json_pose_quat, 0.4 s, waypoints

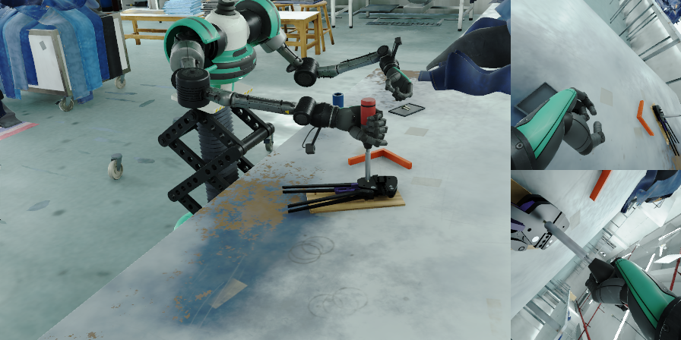R 786 -384 179, 92 -38 -10, 36 91 -19, 0, tips 37 65 102, 19 34 74, 6 33 74, -9 28 70, -21 27 69. L 617 214 83, -3 -95 -30, -89 -12 45, 5, tips 18 -32 107, 18 -62 108, 7 -44 74, -10 -40 66, -21 -39 60. Base. Camera 1188 -1606 720, -49 75 -43, 86 51 -9
{"right": {"position": [0.786, -0.384, 0.179], "rotation": [0.640, 0.074, 0.739, -0.195], "gripper": 0.000, "thumb": [0.037, 0.065, 0.102], "index": [0.019, 0.034, 0.074], "middle": [0.006, 0.033, 0.074], "ring": [-0.009, 0.028, 0.070], "little": [-0.021, 0.027, 0.069]}, "left": {"position": [0.617, 0.214, 0.083], "rotation": [0.510, 0.686, -0.426, 0.298], "gripper": 0.005, "thumb": [0.018, -0.032, 0.107], "index": [0.018, -0.062, 0.108], "middle": [0.007, -0.044, 0.074], "ring": [-0.010, -0.040, 0.066], "little": [-0.021, -0.039, 0.060]}, "base": [0.000, 0.000, 0.000]}

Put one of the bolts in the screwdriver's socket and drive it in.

{"right": {"position": [0.786, -0.383, 0.174], "rotation": [0.639, 0.075, 0.741, -0.194], "thumb": [0.034, 0.074, 0.096], "index": [0.021, 0.044, 0.051], "middle": [0.005, 0.042, 0.055], "ring": [-0.011, 0.039, 0.046], "little": [-0.023, 0.040, 0.046]}, "left": {"position": [0.618, 0.213, 0.083], "middle": [0.007, -0.044, 0.075], "little": [-0.022, -0.039, 0.060]}}
